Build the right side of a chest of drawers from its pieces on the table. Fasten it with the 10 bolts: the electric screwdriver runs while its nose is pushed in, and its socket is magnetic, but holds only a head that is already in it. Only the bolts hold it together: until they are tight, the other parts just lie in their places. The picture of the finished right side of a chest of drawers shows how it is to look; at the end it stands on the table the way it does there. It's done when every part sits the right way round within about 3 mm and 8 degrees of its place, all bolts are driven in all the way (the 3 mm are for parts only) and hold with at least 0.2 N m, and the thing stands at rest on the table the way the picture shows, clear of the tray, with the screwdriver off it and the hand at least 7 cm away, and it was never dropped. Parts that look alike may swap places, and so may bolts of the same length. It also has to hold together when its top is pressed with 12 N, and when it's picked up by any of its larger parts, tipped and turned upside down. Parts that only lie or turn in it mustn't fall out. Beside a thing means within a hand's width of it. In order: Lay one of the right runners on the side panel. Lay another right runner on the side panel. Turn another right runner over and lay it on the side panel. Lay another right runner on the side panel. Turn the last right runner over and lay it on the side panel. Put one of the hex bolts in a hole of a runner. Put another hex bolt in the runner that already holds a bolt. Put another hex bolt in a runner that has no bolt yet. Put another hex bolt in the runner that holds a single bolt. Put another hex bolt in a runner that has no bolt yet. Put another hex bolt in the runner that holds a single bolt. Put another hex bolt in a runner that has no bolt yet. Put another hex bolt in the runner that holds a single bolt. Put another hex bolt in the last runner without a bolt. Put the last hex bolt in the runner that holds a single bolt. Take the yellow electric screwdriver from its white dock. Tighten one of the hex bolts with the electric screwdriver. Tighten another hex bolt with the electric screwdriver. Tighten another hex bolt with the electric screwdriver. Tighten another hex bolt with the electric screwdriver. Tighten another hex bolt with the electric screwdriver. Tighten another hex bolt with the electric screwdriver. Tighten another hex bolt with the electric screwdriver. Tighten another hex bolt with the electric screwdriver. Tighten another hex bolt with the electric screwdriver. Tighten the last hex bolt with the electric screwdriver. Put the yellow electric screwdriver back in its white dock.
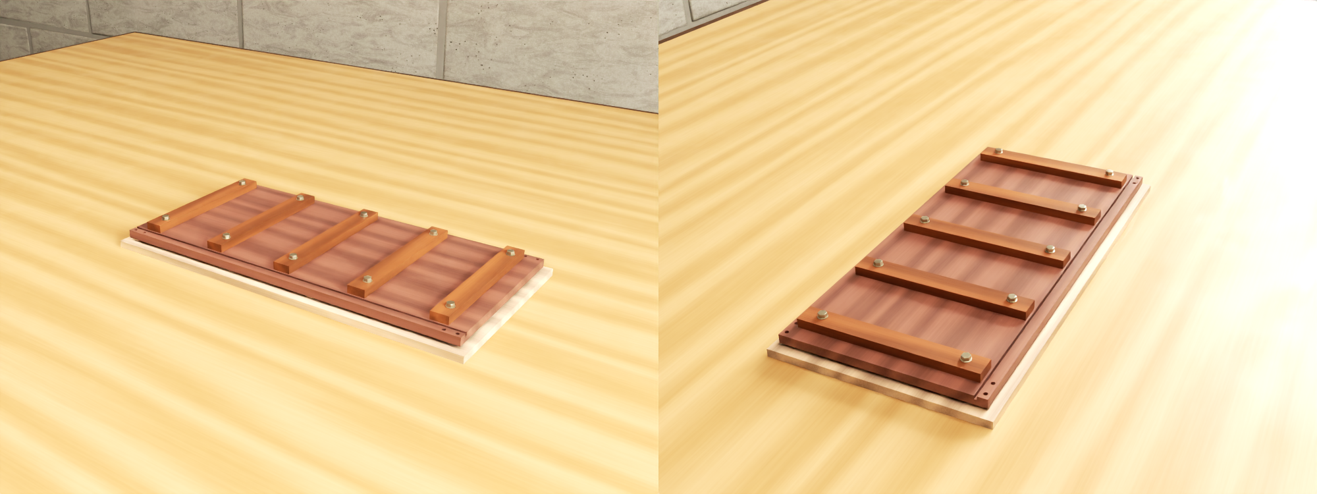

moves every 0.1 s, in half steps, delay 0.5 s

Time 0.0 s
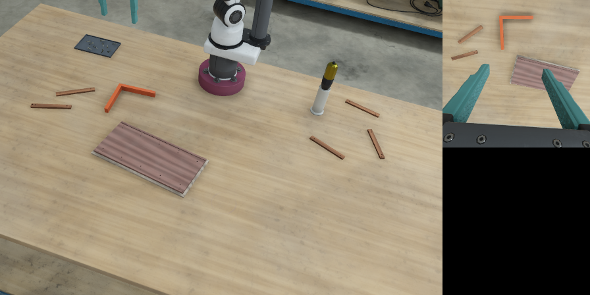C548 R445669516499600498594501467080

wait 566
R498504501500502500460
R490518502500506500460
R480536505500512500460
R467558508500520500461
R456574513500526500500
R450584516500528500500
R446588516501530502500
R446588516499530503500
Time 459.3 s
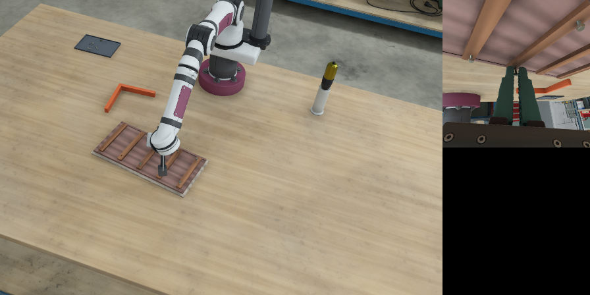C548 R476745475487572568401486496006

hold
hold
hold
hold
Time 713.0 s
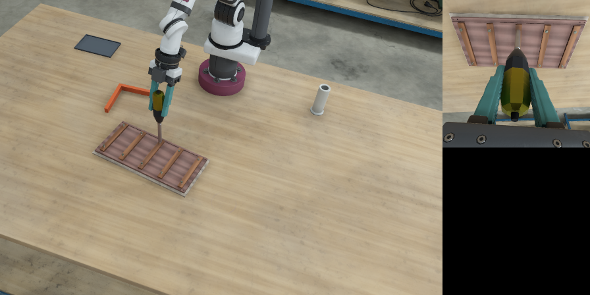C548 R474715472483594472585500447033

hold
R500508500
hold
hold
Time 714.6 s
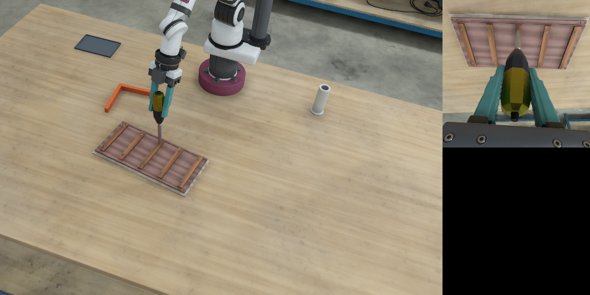C548 R474715472483595472585500447033

hold
R500508500
hold
hold
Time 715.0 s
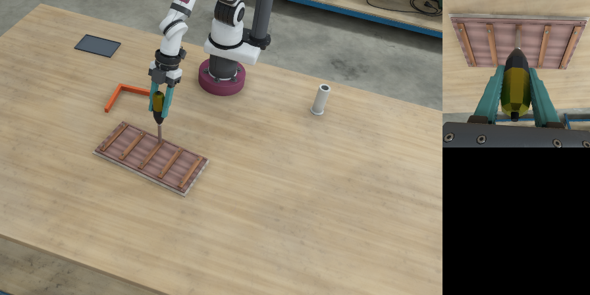C548 R474715472483595472585500447033

hold
hold
hold
hold
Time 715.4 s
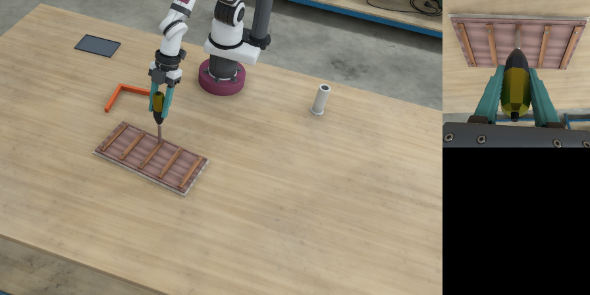C548 R474716472483595472585500447033

hold
hold
hold
R501508502
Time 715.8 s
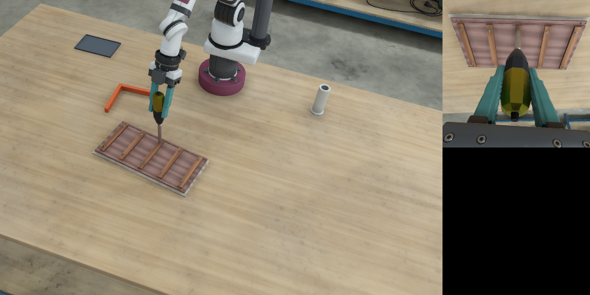C548 R474716472483595472585500447033

hold
R500506500
hold
hold
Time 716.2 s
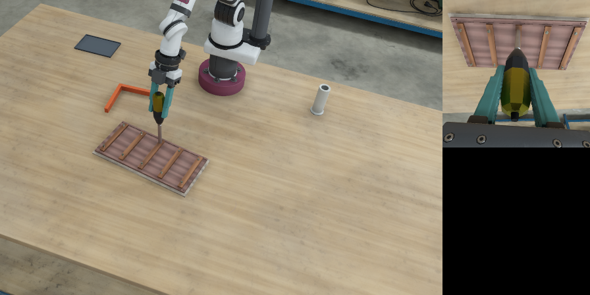C548 R474716472483595472585500448033

hold
hold
hold
hold
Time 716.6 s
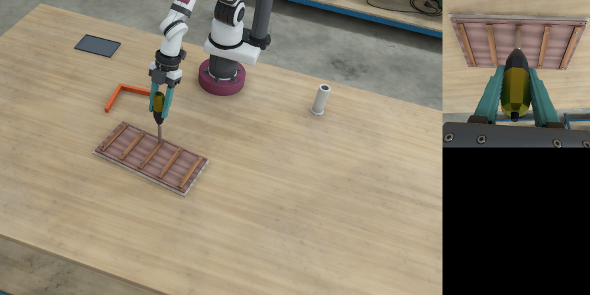C548 R474716472483594472585500447033

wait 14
R500504500
R500500500
R500498500
R501498502
R499498503
R495498504498500496500
R488498508497500493500
R483500510495500489500
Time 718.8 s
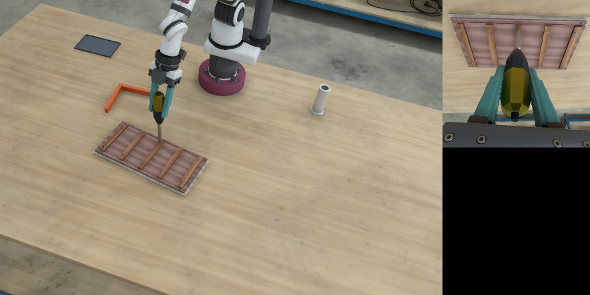C548 R474715472483595472585500447033

R478500514493502485500
R472502517490502483500
R471504518489500481500
R471506518489500481500
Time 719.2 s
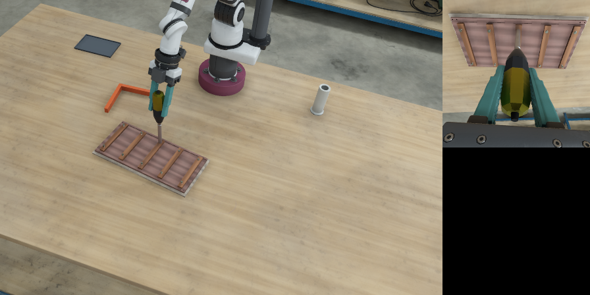C548 R473715473486594470585496447033

R472506517490502483500
R478506514491502484500
R483506512492500488500
R488504508494500492500
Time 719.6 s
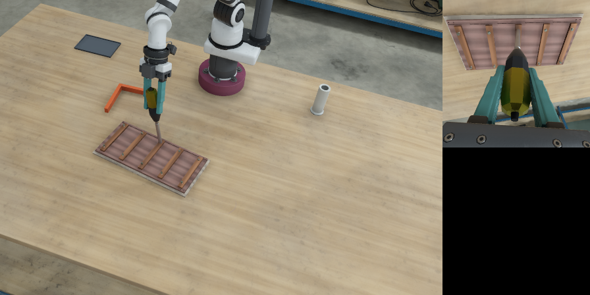C548 R469715475498593463583482448033

R494502505498500495500
R495498502
R495492502
R495488502500500500500
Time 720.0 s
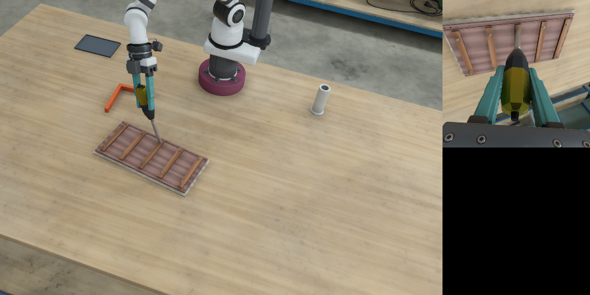C548 R464717478511589455579465450033

R495484502500500500500
R493478503502500504500
R490474502507500510500
R487476499514500522500
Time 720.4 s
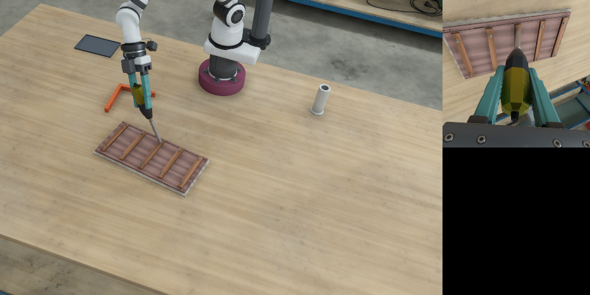C548 R463717479514587454578461451033

R485478496520500530500
R485480496521500537500
R487486495517500534500
R492494497513500525500
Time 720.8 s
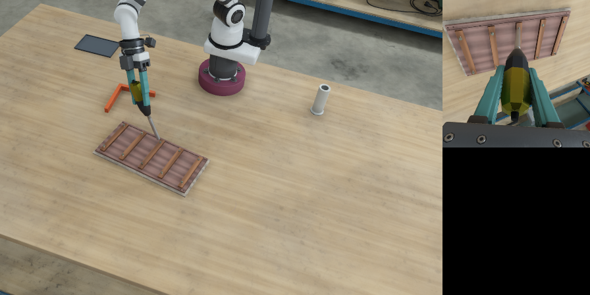C548 R461714479512588455579463450033

R497500497507500516500
R499502498
R502500499
hold
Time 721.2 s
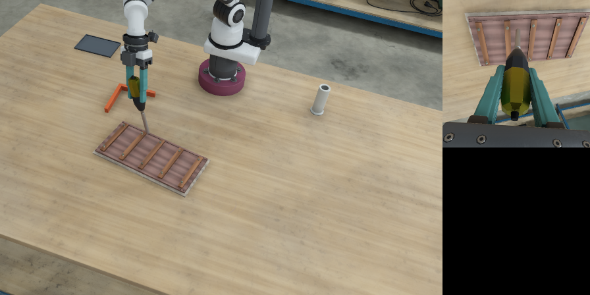C548 R458709479489594469584492447033

hold
R500498500
hold
hold
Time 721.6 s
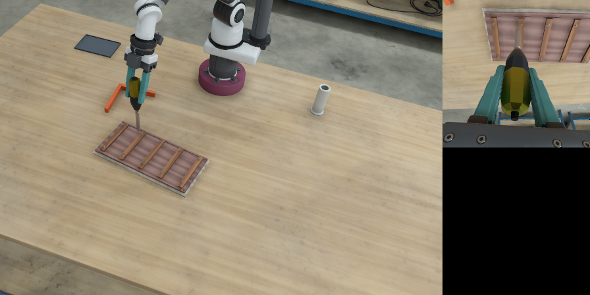C548 R457710478482594472585500447033

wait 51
R503500501
R510504507
R514506507
R509508505
R503508501
R500508500
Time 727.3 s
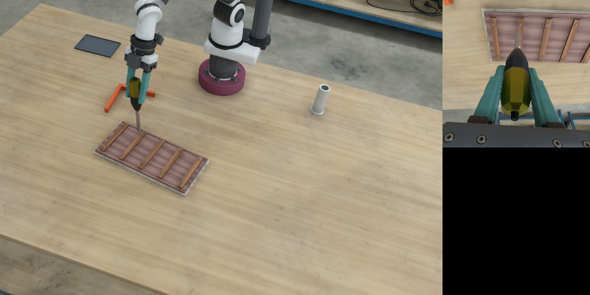C548 R457710478482594472585500447033

R500508500
R500506500
R500506500
R501506502
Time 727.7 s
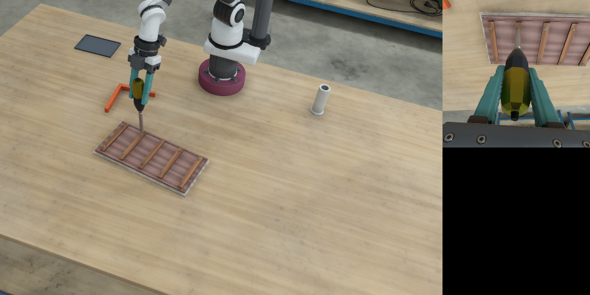C548 R459712479482594472585500447033

R501506502
hold
R500506500
hold
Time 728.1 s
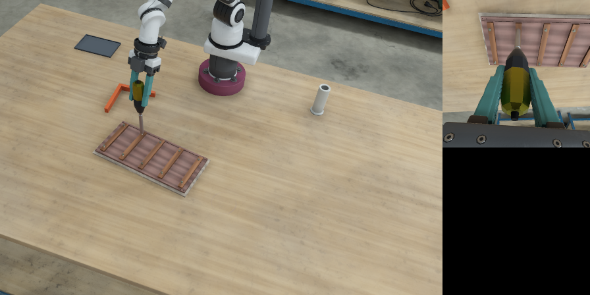C548 R459713479482594472585500447033

R498506501
hold
R500506500
hold
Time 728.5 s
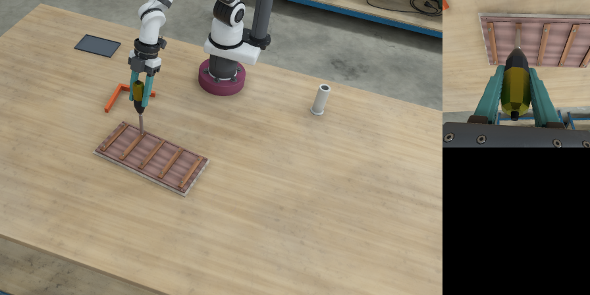C548 R459713479482594472585500447033

R501506502
R501506502
R500506500
R500506500
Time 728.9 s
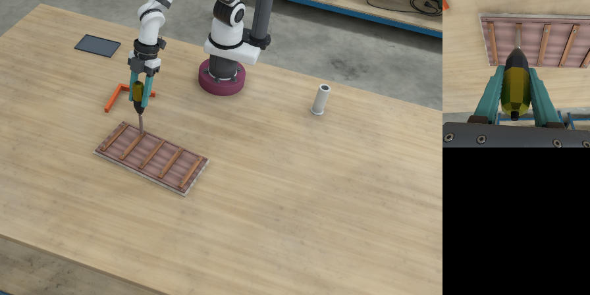C548 R459714479482594472585500447033

R500508500
hold
hold
hold
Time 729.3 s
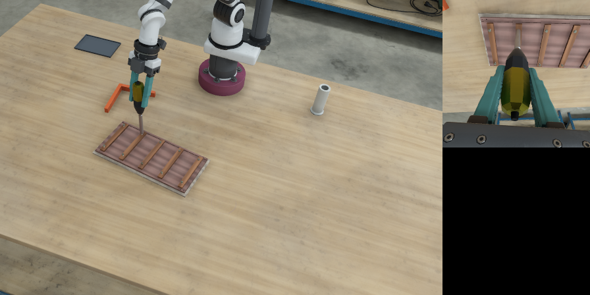C548 R459714479482594472585500447033

hold
hold
R500508500
hold
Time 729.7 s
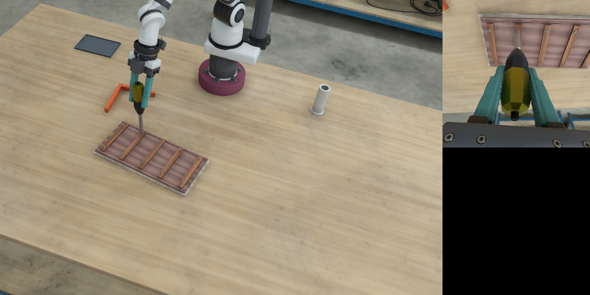C548 R459714479482594472585500447033

hold
hold
hold
hold
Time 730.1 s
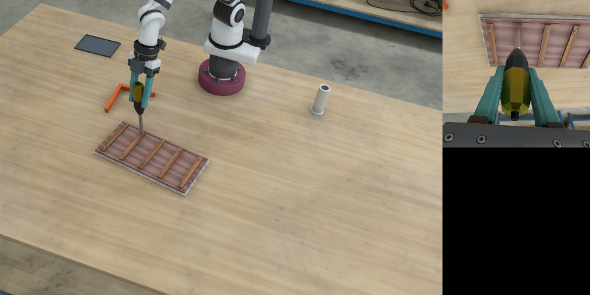C548 R459715479482594472585500447033

hold
R501508502
hold
hold
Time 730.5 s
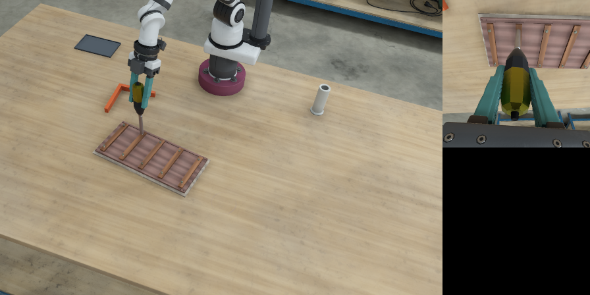C548 R459715479482594472585500447033

hold
R500506500
hold
hold
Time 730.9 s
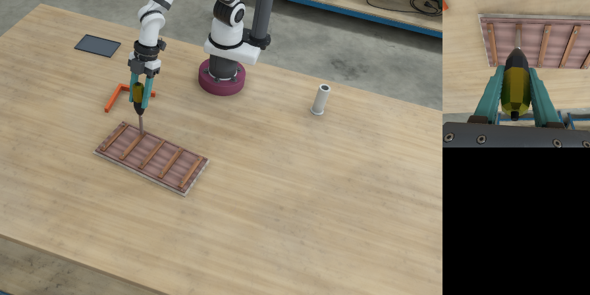C548 R459715479482594472585500447033

hold
R500508500
hold
hold
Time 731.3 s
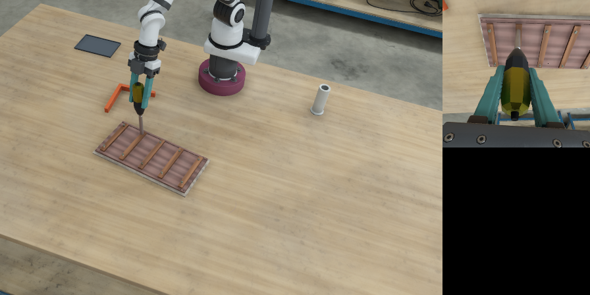C548 R459715479482594472585500447033

hold
hold
hold
hold
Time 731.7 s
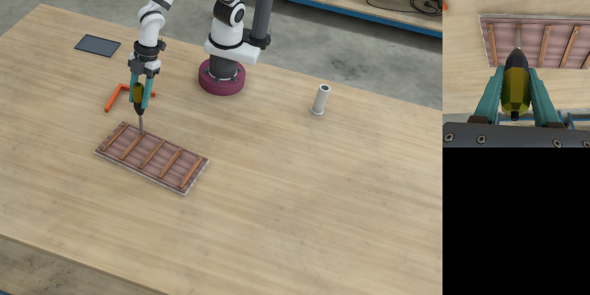C548 R459715479482594472585500447033

hold
R501508502
hold
R500506500
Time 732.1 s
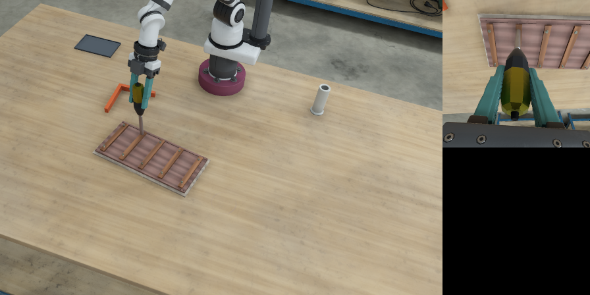C548 R459715479482594472585500447033

hold
hold
hold
R501508502
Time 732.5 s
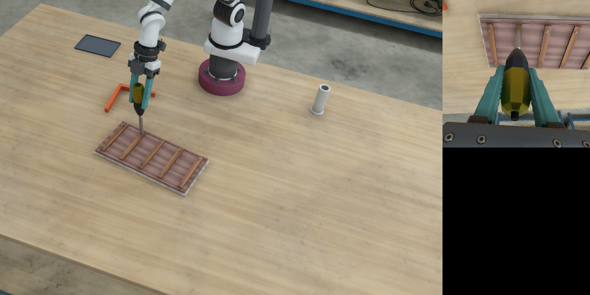C548 R459716479482594472585500447033

hold
hold
R500506500
hold
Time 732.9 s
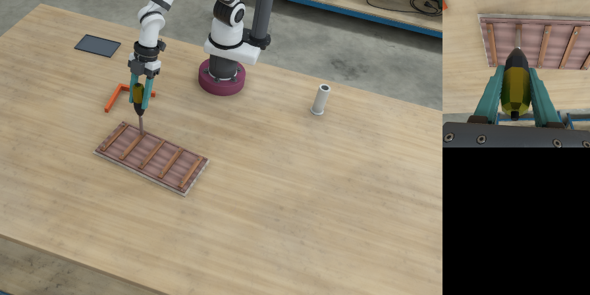C548 R459716479483594472585500447034

hold
hold
hold
hold
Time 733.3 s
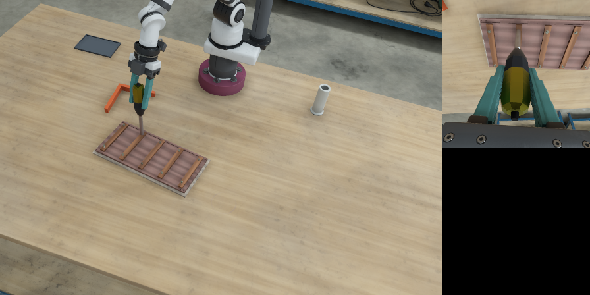C548 R459716479482594472585500447034

hold
hold
hold
hold
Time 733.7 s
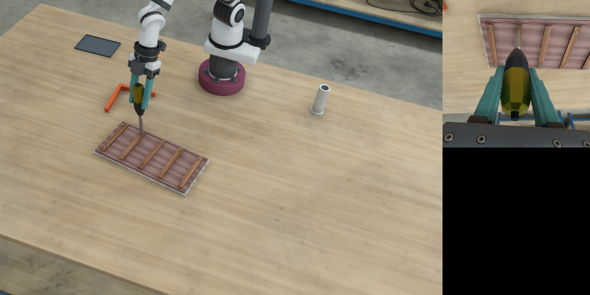C548 R459716479482594472585500447034

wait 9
R500502500
R501500502
R501498502
R501496502
R496498502501500497500
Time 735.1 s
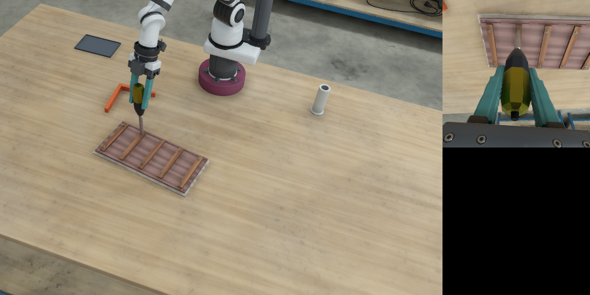C548 R459716479482594472585500447034

R490500507498500495500
R485502511495500489500
R480502513493500485500
R476504515492500482500
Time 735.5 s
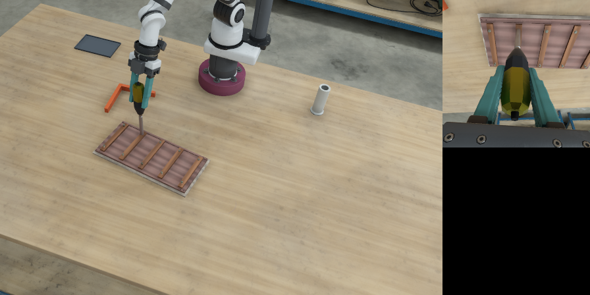C548 R459715479482594472585500447034

R472506517489500481500
R471508518488502479500
R472508517488502479500
R475508513489502481500
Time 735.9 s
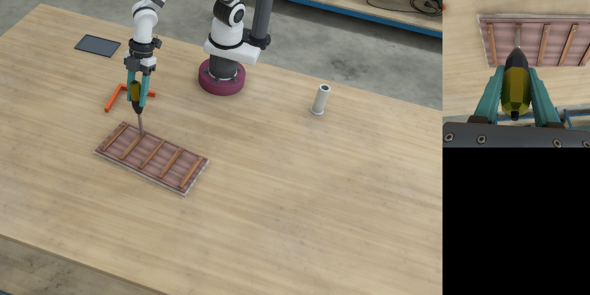C548 R456715481490594467584490447034

R481508511491500484500
R487506506493500490500
R493502503495502494500
R495498502
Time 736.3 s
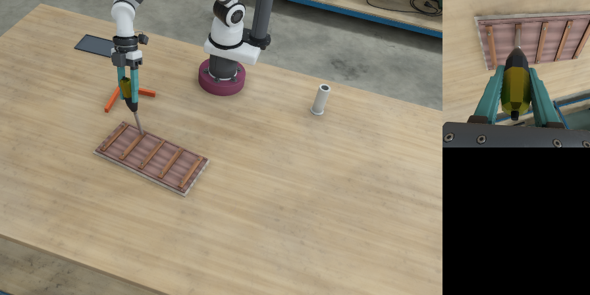C548 R450716484508590457580469449033

R496494502
R496488502500500500500
R495484502
R491480504502504505500
